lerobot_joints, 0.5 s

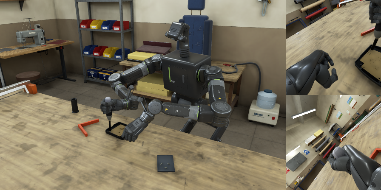R joints 77 28 -90 102 150 81 1, 644 -50 191, 84 54 5, 52 -83 17, 0, tips 36 65 102, 20 37 70, 6 35 70, -9 30 67, -21 29 66. L joints 80 40 -73 96 59 -59 54, 596 106 57, -5 -30 -95, -99 15 0, 2, tips 17 -34 106, 18 -60 108, 6 -43 74, -10 -40 66, -22 -39 59. Torso joints 184. Base. Camera 1239 922 734, -62 -69 -39, -74 67 -2
{"right_j1.pos": 77.5, "right_j2.pos": 27.6, "right_j3.pos": -89.6, "right_j4.pos": 102.3, "right_j5.pos": 149.8, "right_j6.pos": 81.1, "right_j7.pos": 0.5, "right_grip.pos": 0, "right_thumb_x.pos": 35.7, "right_thumb_y.pos": 65.4, "right_thumb_z.pos": 101.8, "right_index_x.pos": 19.8, "right_index_y.pos": 37.0, "right_index_z.pos": 69.7, "right_middle_x.pos": 5.6, "right_middle_y.pos": 35.4, "right_middle_z.pos": 70.0, "right_ring_x.pos": -9.0, "right_ring_y.pos": 30.5, "right_ring_z.pos": 66.9, "right_little_x.pos": -20.5, "right_little_y.pos": 28.7, "right_little_z.pos": 65.7, "left_j1.pos": 79.9, "left_j2.pos": 40.2, "left_j3.pos": -72.8, "left_j4.pos": 95.8, "left_j5.pos": 58.9, "left_j6.pos": -58.8, "left_j7.pos": 53.9, "left_grip.pos": 3, "left_thumb_x.pos": 17.5, "left_thumb_y.pos": -34.1, "left_thumb_z.pos": 106.2, "left_index_x.pos": 18.2, "left_index_y.pos": -60.0, "left_index_z.pos": 107.5, "left_middle_x.pos": 5.8, "left_middle_y.pos": -43.0, "left_middle_z.pos": 73.8, "left_ring_x.pos": -10.2, "left_ring_y.pos": -40.4, "left_ring_z.pos": 66.2, "left_little_x.pos": -21.6, "left_little_y.pos": -39.4, "left_little_z.pos": 59.3, "t1.pos": 184.0, "forward.pos": 0.0, "left.pos": 0.0, "turn_left.pos": 0.0}

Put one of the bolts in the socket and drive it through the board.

{"right_j1.pos": 76.5, "right_j2.pos": 27.5, "right_j3.pos": -90.2, "right_j4.pos": 101.5, "right_j5.pos": 148.8, "right_j6.pos": 81.0, "right_j7.pos": 1.7, "right_grip.pos": 0, "right_thumb_x.pos": 33.6, "right_thumb_y.pos": 72.6, "right_thumb_z.pos": 97.4, "right_index_x.pos": 19.9, "right_index_y.pos": 45.0, "right_index_z.pos": 53.7, "right_middle_x.pos": 5.2, "right_middle_y.pos": 42.4, "right_middle_z.pos": 55.0, "right_ring_x.pos": -10.9, "right_ring_y.pos": 41.6, "right_ring_z.pos": 48.0, "right_little_x.pos": -22.7, "right_little_y.pos": 40.6, "right_little_z.pos": 47.6, "left_j1.pos": 77.7, "left_j2.pos": 49.9, "left_j3.pos": -71.6, "left_j4.pos": 102.0, "left_j5.pos": 56.9, "left_j6.pos": -58.6, "left_j7.pos": 61.4, "left_grip.pos": 3, "left_thumb_x.pos": 17.5, "left_thumb_y.pos": -33.9, "left_thumb_z.pos": 106.2, "left_index_x.pos": 18.1, "left_index_y.pos": -60.1, "left_index_z.pos": 107.5, "left_middle_x.pos": 5.7, "left_middle_y.pos": -43.0, "left_middle_z.pos": 73.9, "left_ring_x.pos": -10.2, "left_ring_y.pos": -40.4, "left_ring_z.pos": 66.3, "left_little_x.pos": -21.4, "left_little_y.pos": -39.4, "left_little_z.pos": 59.3, "t1.pos": 184.1, "forward.pos": -0.1, "left.pos": -0.1, "turn_left.pos": 0.0}
